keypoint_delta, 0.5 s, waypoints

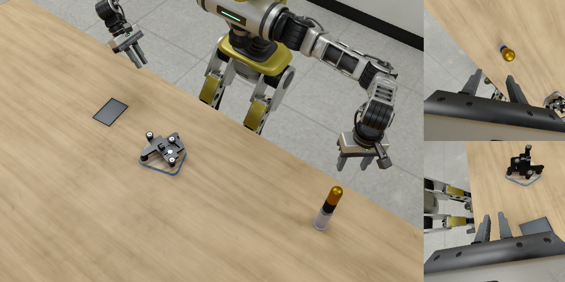R -222 1053 1118, 49 78 -38, -61 -1 -79, 18. L 397 956 635, 0 100 -1, -100 0 -5, 54. Base. Camera 1228, 2 80 60, 100 -2 0

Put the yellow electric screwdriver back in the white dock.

done
